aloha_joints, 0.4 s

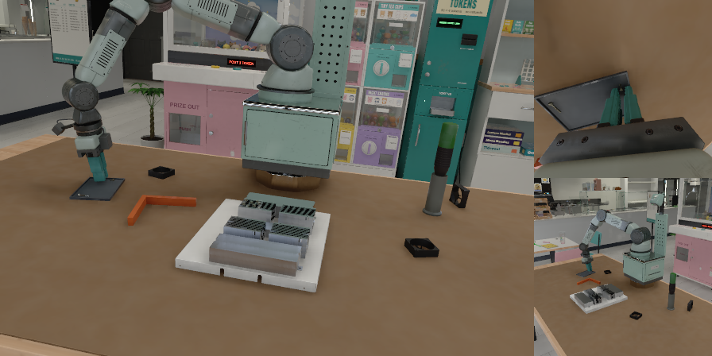R joints 72 65 14 87 -29 40 -143, 211 -483 19, -15 9 -98, -97 -21 12, 11. Camera 1210 152 428, -93 -17 -33, -20 98 7
[1.262, 1.138, 0.248, 1.525, -0.502, 0.706, -2.499, 0.12]

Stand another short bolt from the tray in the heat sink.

[1.260, 1.144, 0.247, 1.518, -0.502, 0.707, -2.499, 0.07]
